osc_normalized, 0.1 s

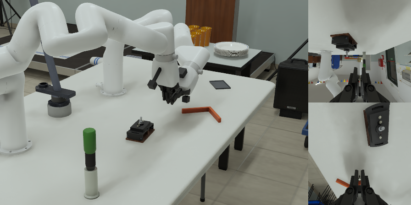R 472 73 158, 1 15 -99, -100 9 0, 5. L 476 114 129, -8 -88 -47, 100 -9 0, 9. Camera 1199 -1410 786, -43 82 -37, 88 47 2

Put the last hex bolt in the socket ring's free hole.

[0.000, 0.000, 0.000, 0.000, 0.000, 0.000, 1.00, 0.000, 0.000, 0.000, 0.000, 0.000, 0.000, 0.33]
